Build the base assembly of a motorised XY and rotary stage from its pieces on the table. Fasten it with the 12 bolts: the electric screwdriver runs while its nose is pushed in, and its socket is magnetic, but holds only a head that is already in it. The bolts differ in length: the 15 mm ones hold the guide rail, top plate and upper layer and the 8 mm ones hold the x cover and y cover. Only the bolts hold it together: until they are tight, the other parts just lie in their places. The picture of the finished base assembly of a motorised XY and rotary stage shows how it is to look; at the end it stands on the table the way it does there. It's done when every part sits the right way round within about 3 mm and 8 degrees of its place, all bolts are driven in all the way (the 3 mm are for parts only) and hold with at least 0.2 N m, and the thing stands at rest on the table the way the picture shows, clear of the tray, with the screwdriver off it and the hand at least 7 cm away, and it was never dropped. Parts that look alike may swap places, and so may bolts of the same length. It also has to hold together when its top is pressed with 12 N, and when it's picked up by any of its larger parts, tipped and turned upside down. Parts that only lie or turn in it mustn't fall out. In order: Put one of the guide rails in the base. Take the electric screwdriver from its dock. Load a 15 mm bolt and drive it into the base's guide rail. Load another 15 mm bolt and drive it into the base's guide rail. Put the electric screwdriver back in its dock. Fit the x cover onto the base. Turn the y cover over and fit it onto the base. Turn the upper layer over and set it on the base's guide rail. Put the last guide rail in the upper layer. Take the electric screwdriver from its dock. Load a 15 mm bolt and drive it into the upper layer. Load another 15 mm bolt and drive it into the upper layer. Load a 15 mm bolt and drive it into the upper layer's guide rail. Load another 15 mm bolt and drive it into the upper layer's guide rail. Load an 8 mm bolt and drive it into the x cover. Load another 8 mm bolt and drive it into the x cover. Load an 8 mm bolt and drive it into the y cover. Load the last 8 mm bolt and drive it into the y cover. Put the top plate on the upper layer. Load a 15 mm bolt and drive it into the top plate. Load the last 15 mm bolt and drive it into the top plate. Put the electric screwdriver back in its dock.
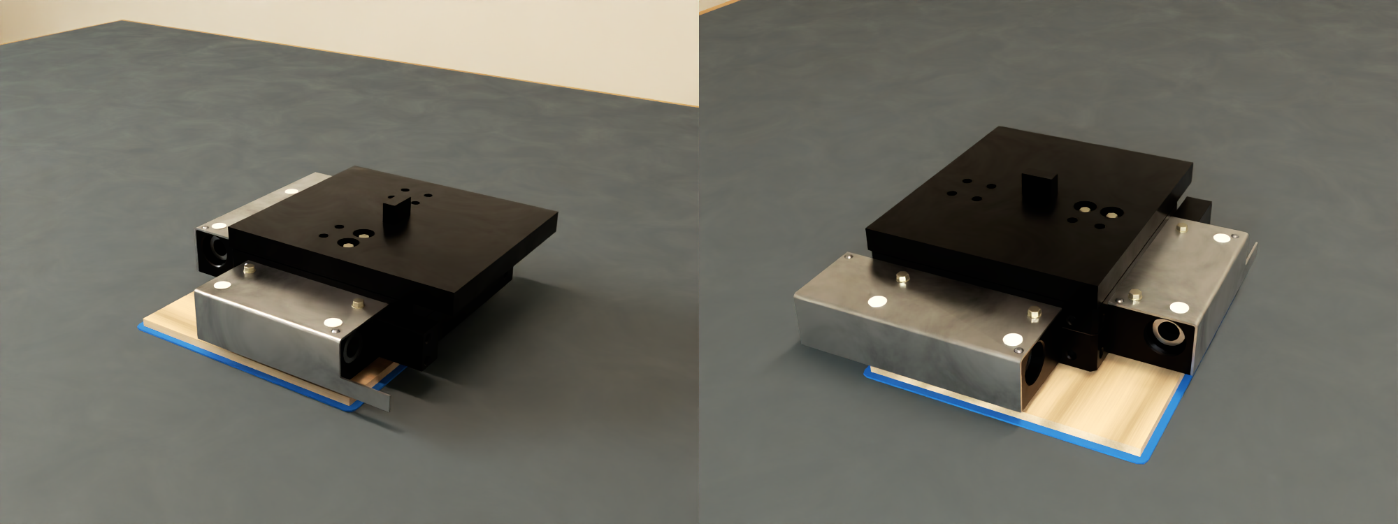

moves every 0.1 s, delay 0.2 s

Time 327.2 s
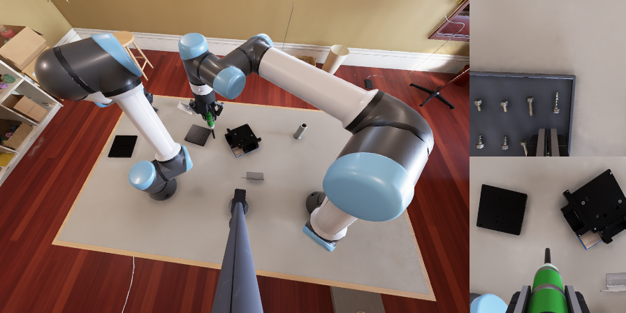C565 R474638356500600501599500488031 L358707432500600500547500588002

R500509500 L520481487496504493500
R500505500 L532490480494506489500
L540495474492507486500
L543496471490507484500
L544497470490507483500
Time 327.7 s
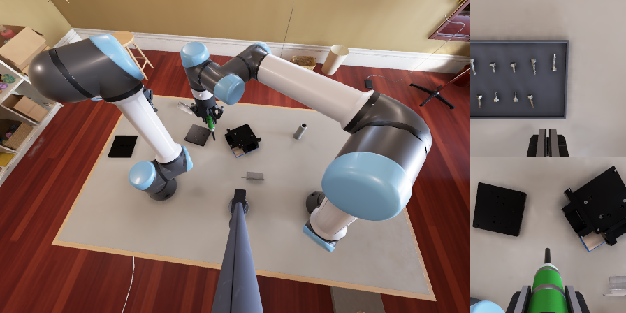C565 R473643356500600501599500488031 L367697427509599495552500586002

L545499470490506483500
L545499470490505484500
L545499470490505484500
L544499471490505484500
L545499470489504484500
